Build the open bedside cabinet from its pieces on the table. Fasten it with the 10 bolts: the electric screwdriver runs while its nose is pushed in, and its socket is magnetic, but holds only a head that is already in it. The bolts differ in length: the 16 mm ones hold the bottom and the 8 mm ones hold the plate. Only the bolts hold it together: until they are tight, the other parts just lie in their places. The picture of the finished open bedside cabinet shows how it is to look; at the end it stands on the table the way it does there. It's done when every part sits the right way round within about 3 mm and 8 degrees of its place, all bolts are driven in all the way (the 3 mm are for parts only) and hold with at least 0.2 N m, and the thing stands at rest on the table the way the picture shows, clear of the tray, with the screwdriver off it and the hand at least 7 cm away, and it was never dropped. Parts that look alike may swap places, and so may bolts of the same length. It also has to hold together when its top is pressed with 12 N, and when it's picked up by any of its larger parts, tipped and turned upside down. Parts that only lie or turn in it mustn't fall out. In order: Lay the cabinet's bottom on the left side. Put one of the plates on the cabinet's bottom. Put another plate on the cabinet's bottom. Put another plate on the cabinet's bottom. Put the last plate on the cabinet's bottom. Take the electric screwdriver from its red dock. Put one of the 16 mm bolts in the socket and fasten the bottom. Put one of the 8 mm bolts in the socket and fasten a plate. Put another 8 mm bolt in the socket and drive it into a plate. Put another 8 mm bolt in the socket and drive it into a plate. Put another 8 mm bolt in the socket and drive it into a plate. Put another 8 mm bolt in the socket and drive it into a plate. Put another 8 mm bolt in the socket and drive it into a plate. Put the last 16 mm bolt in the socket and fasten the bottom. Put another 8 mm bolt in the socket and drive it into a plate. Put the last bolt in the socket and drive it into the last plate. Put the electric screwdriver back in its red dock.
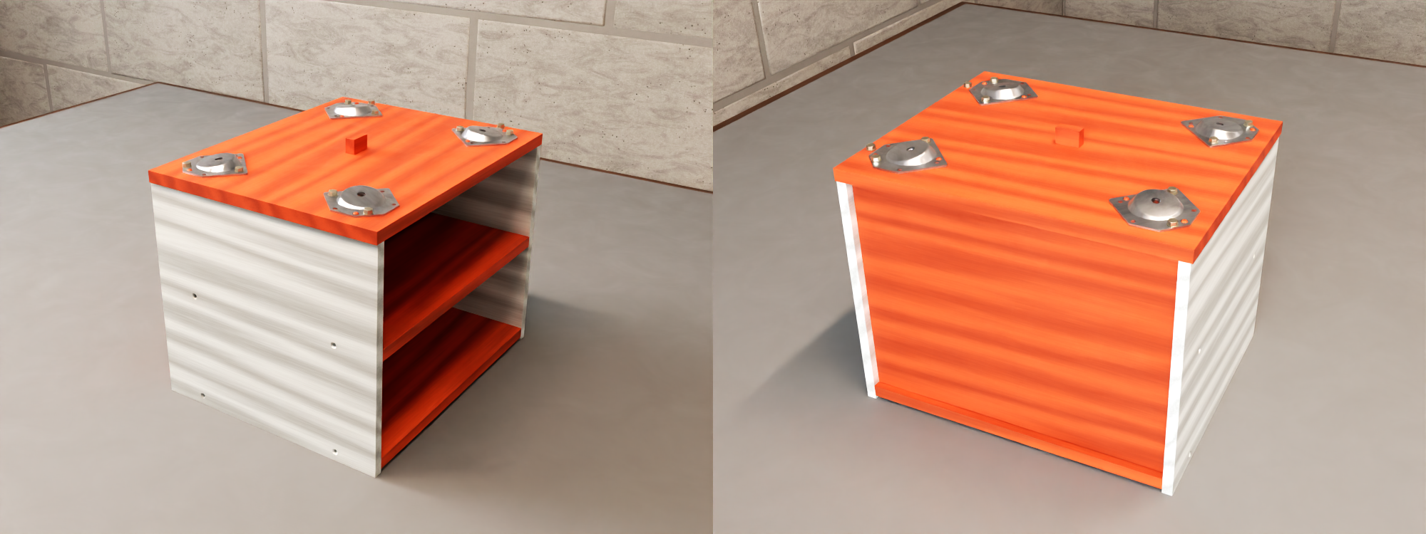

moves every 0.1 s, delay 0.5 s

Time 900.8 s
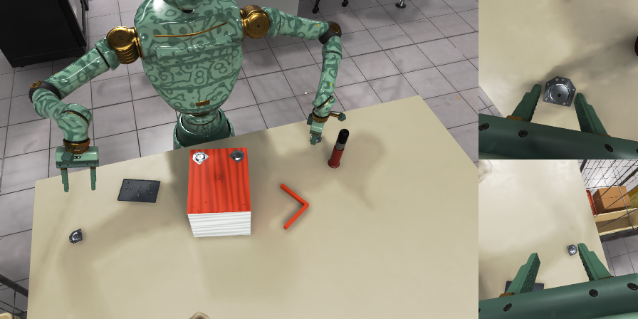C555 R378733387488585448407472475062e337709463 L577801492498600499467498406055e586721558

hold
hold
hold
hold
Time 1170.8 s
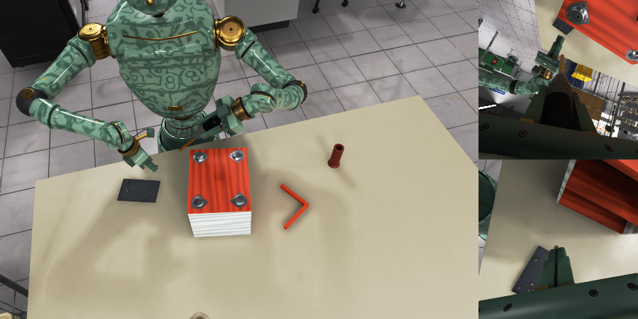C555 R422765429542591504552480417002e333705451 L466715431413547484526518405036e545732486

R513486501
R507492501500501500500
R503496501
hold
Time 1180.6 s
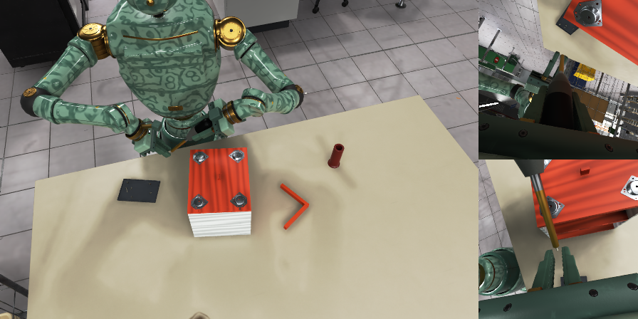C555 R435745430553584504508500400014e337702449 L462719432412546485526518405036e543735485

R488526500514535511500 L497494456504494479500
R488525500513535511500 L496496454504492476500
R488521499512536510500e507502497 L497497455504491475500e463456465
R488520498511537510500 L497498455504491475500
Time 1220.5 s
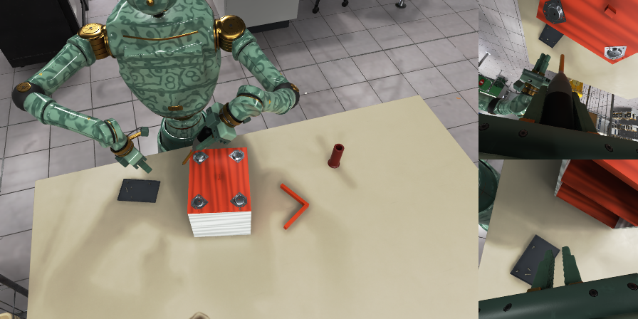C555 R413763422530595504577479439015e333698451 L467713413434574487531511406036e534715467

R477530493496469510500 L501508476499500490500
R480530493498476507500 L500512489
R487526497499487504500 L500510497
R494520500499495502500
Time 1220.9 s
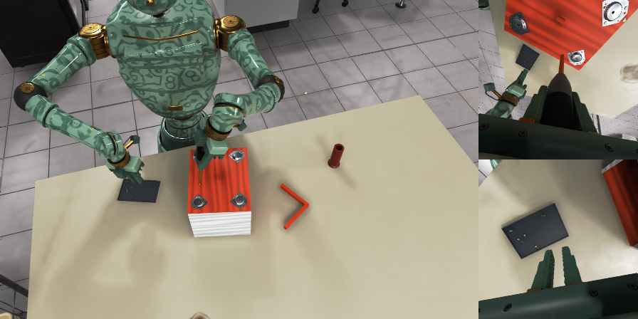C555 R402776417511599503599489489015e336698450 L469712396463592489533502406036e516697456

R498511501
hold
R500500501
hold
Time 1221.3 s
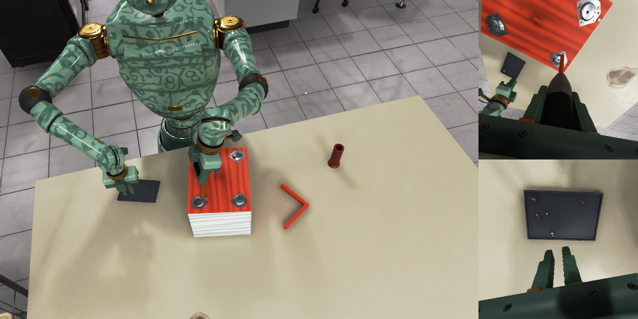C555 R394789414500600502597500524015e339702448 L470717389471595489534499406036e508696454

hold
hold
hold
hold
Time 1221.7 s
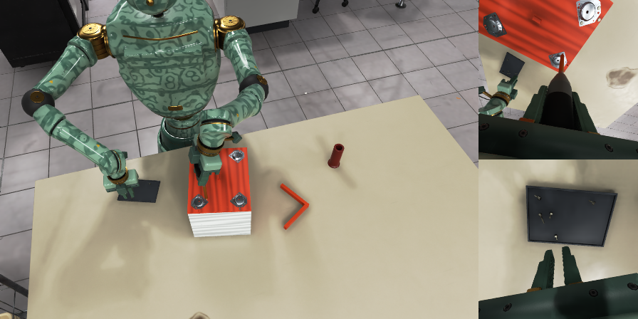C555 R393792414499600501597500525015e339703448 L470717389471595488533499406036e508696454

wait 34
R499502502500501500503 L500501501
R498510508500502500500 L498508499
R497516512500502500495 L497511499
R497519513500502500500 L498507500
R498517510
R500513506
R500508502
hold
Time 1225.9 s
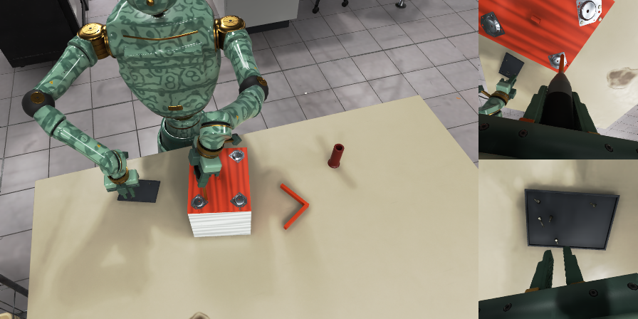C555 R393796417499600501597500523013e338706449 L469720388471595489533499406036e508698454

hold
hold
hold
hold
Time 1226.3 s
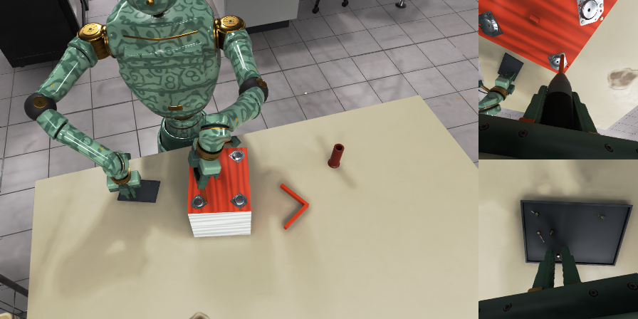C555 R392802419499600501598500522013e338709449 L469721388471595488533499406036e508698454

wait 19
L500499500
hold
L500500501
hold
L500500500
hold
L499500500
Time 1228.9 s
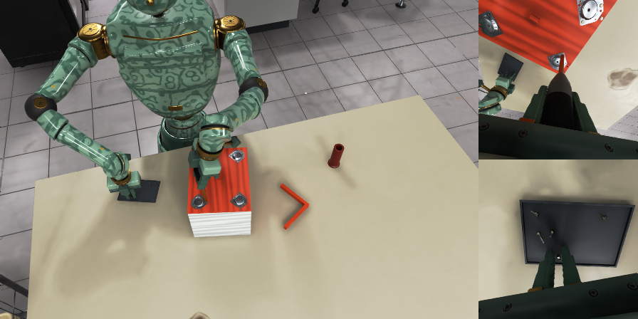C555 R392802419499600501598500522013e338709449 L469721388471595489533499406036e508698454

L499500501
L499500502
L500500502
L501500502
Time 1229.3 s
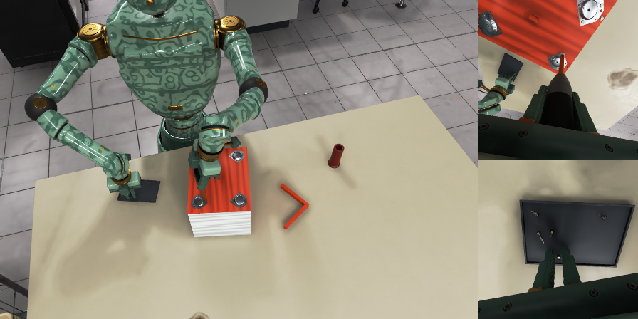C555 R392802419499600501598500522013e338709449 L469721388471595489533499406036e508698454

hold
L501500501
L501500499
hold
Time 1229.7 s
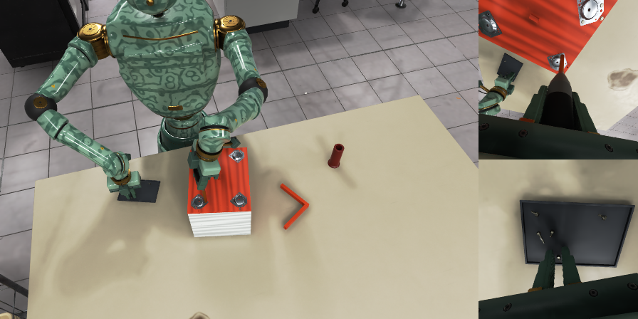C555 R392802419499600501598500522013e338709449 L469721388472595488533498406036e508699454

L499499499
L498499499
L499499500
L500499501
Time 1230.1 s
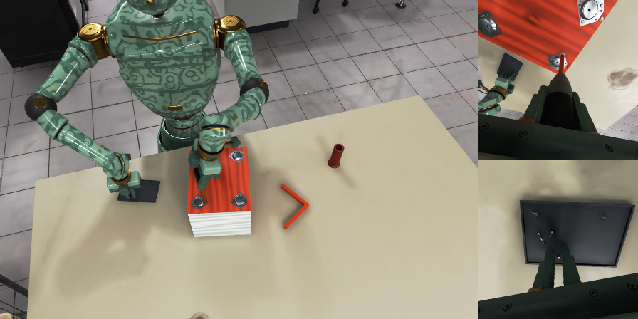C555 R392802419499600501598500522013e338709449 L469721388471595488533498406036e509699454

hold
L500499501
L500499501
hold
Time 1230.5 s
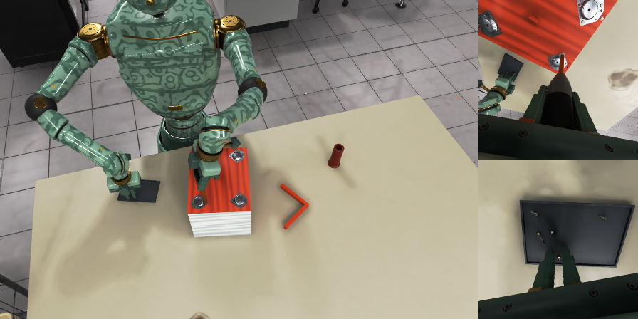C555 R392802419499600501598500522013e338709449 L469721388471595489533499406036e507698454

Le503496501
hold
L500501501
L500503501
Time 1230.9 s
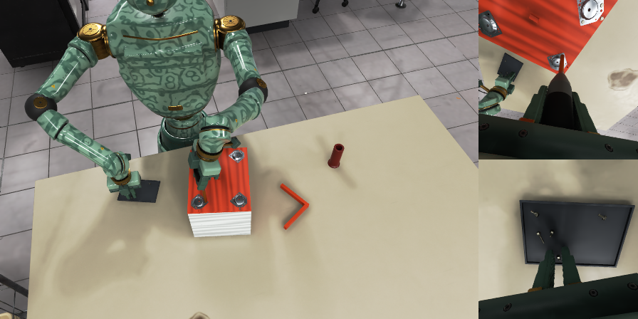C555 R392802419499600501598500522013e338709449 L469721388471595489533499406036e508699454

L500504500
L500503500
L500503500
L500504500
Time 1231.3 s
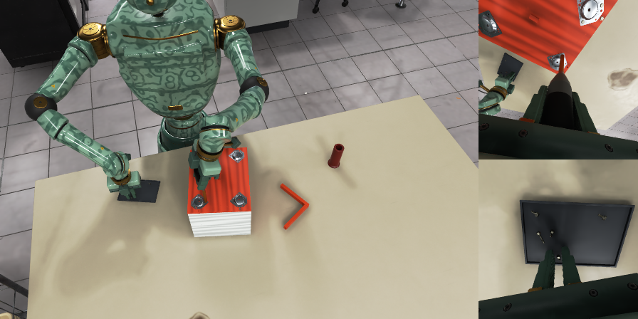C555 R392802419499600501598500522013e338709449 L469721388471595488533499406036e509698454

hold
hold
hold
hold
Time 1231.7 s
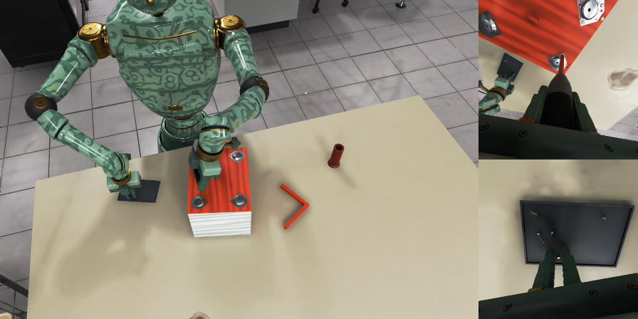C555 R392802419499600501598500522013e338709449 L469722388471595488533499406036e509698454

hold
L500504500
R500500500500500500496
L500504500
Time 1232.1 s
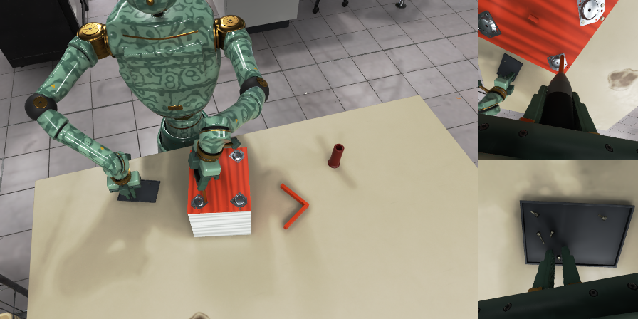C555 R392802419499600501598500522013e338709449 L469722388471595488533499406036e509698454

R500500500500500500497 L500504500
L500505500
hold
hold
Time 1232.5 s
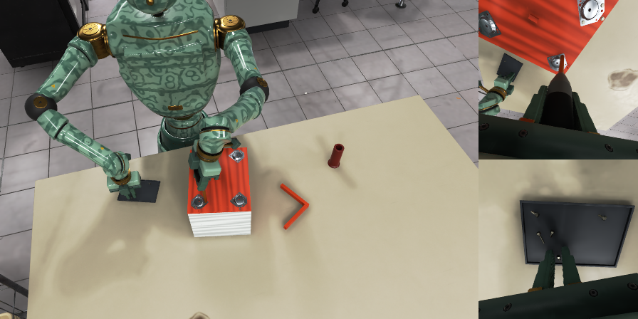C555 R392802419499600501598500522007e338709449 L469722388471595488533499406036e509698454

L500504500
L500505500
hold
hold
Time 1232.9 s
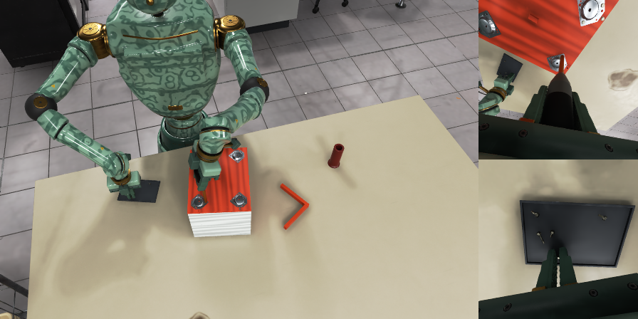C555 R392802419499600501598500522006e338709449 L469723388471595488533498406036e509699454

hold
L500505500
hold
hold
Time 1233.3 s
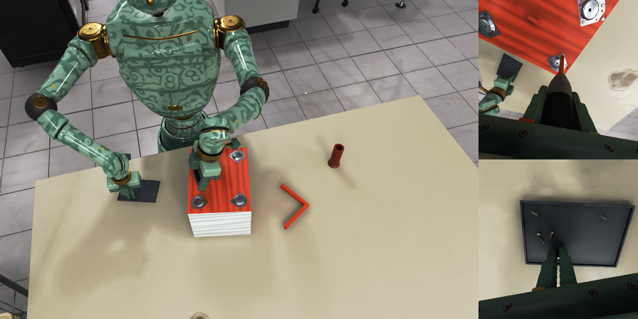C555 R392802420499600501598500522006e338709449 L469723388471595488533498406036e509699454

L500505500
hold
hold
hold
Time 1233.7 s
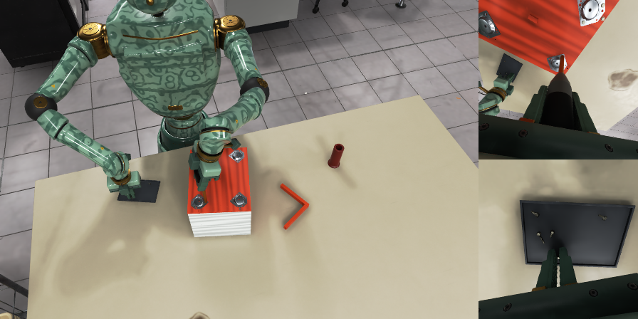C555 R392802420499600501598500522006e338709449 L469723388471595488533498406036e509699454

hold
L500506500
hold
L500505500
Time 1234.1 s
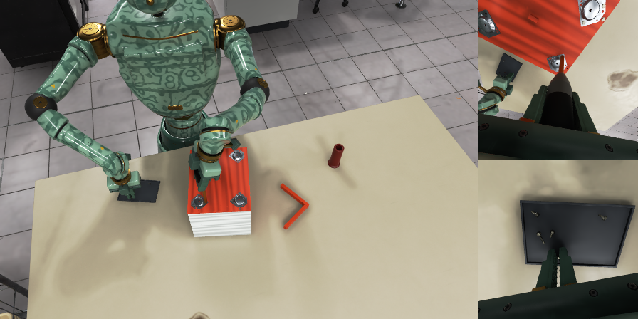C555 R392802420499600501598500522006e338709449 L469723388471595488534498406036e509699454

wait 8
R501499500
R504494504 L500499500
R508489508 L500491500
R513493513 L500484500
R516500517 L500477501
R511506513 L500478502
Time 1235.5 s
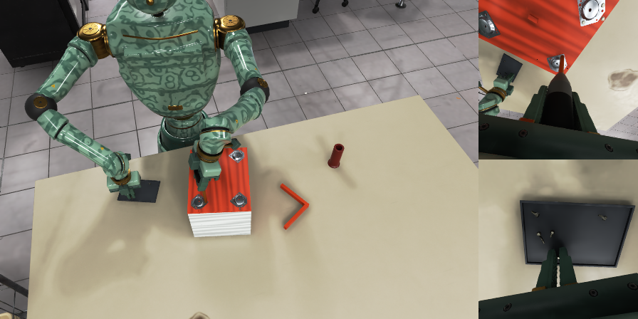C555 R392802420499600501598500522006e338709449 L469723388471595488533498406036e509699454

R505507506 L500482502
R501505501 L500490501
R500502501500500500505
hold
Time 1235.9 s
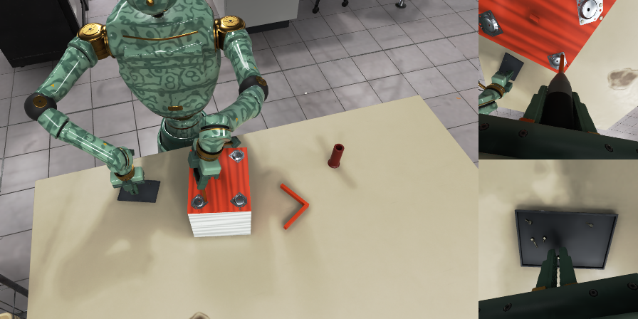C555 R397800424499600501598501522006e340708448 L469718388471595489533499406036e508695454

hold
hold
hold
R500499498 L500498501
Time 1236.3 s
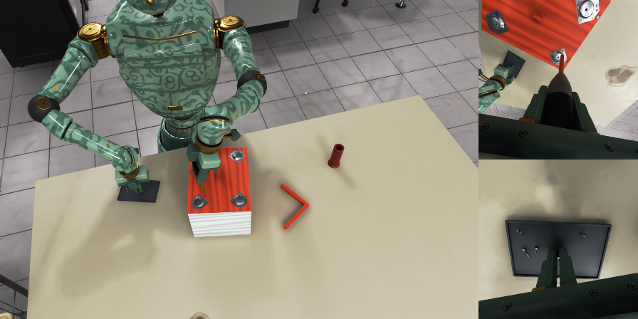C555 R398802426499600501598501522011e341709448 L469713388471595488533499406036e507692454

R500499495
R501499493
R502500493
R502501494
R501501495
hold
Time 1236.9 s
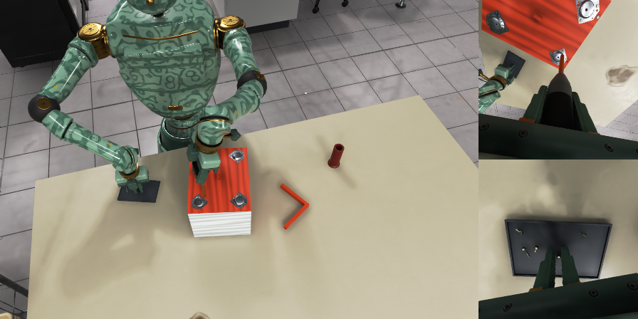C555 R398802425499600501598501522011e341709448 L469713388471595488533499406036e507692454

hold
R500500500
hold
hold
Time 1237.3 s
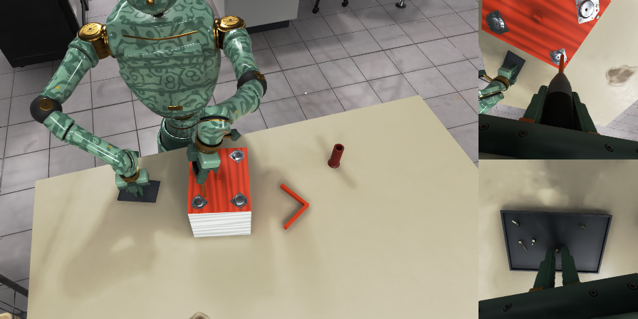C555 R399802422499600502598501522011e343710448 L469713388471595488533499406036e507692454

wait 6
R500500500500500500497
hold
R500500500500501500497
hold
R500500501500500500497
hold
hold
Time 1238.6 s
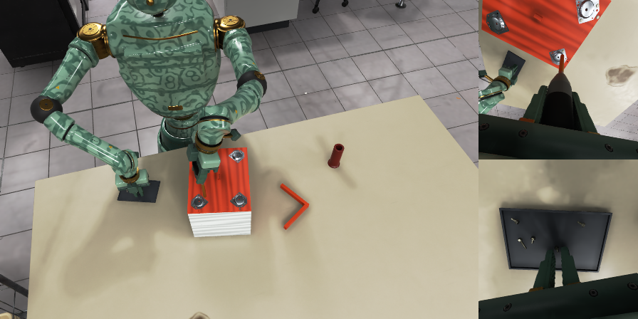C555 R399802421499600502598501522006e343710448 L469713388471595488533499406036e507692454

R500500501500500500505
hold
hold
hold
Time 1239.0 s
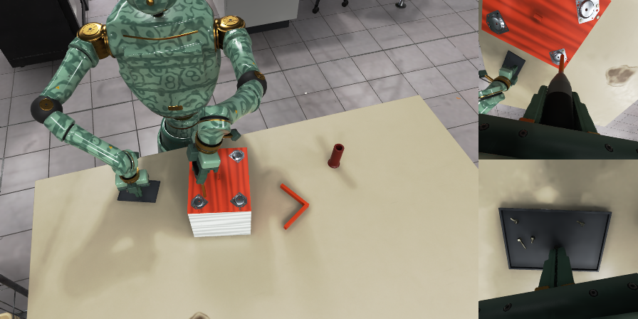C555 R399802421499600502598500521001e343710448 L469713388471595488533499406036e507692454

hold
hold
hold
hold
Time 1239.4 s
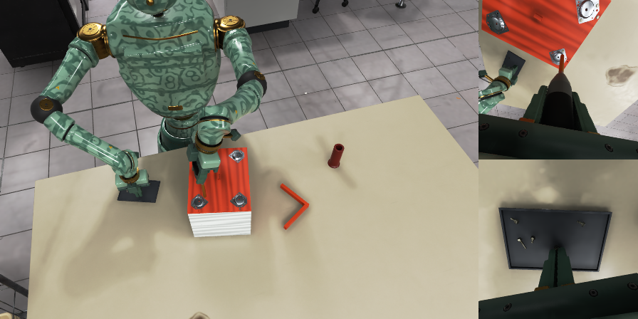C555 R399802421499600501598501521002e343710448 L469713388471595488533499406036e507692454

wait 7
R500496501500500500490 L500498505500500502500
R501486501 L499498513500500505500
R505474500500505498500 L500498524499499511500
R512466502501516495500 L499497536499499518500
R517464504502527492500 L499496542499500523500
R520466504504533489500 L498496543499501525500
R521470505505535488500 L498495542499501526500
R521474505507536488500 L498493543500501526500
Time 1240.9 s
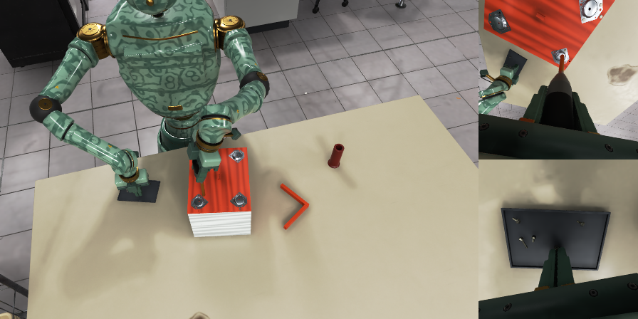C555 R399799421500600501598500520002e342707448 L468713392466593488534500406036e515696456

R522473506509537488500 L499494545500501525500
R522472506510536488500 L499498544500501523500
R521471506511535489500 L496504538500501518500
R521471506513534489500 L490510525500501510500
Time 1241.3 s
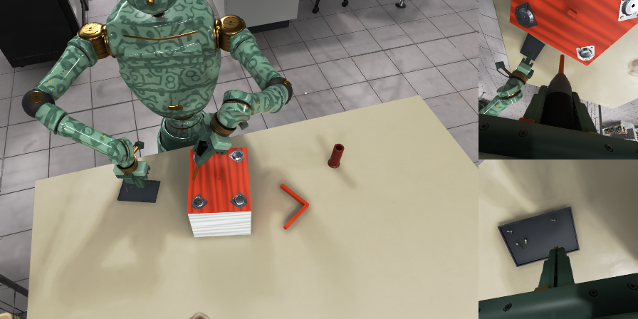C555 R407784423513599503597488480002e337704449 L468713409438577484533508406036e534713467

R522472506515534488500e497503502 L486512513
R523470505517533488500 L486512504
R523469504515528490500 L490508501
R523471504512521493500
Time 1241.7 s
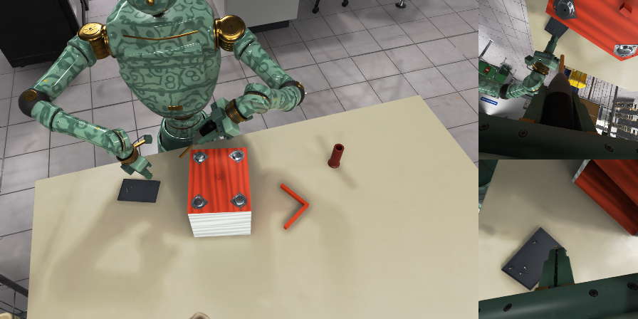C555 R416772426532595504569480431002e333706451 L467712427415551484528517406036e544729483

R521475504508513495500
R516481503
R510489502 L500499500
R505495501
